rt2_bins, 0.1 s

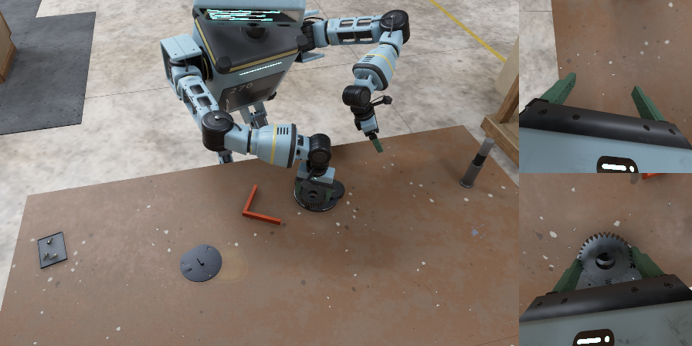R 597 -28 62, 0 0 -100, -69 -72 0, 87. L 520 294 115, 27 43 -86, 85 -53 1, 101. Base. Camera 1276 -578 1078, -61 31 -73, 47 88 -1

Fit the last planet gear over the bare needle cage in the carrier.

0 127 128 126 126 125 128 80 128 128 128 128 128 128 20 128 128 128
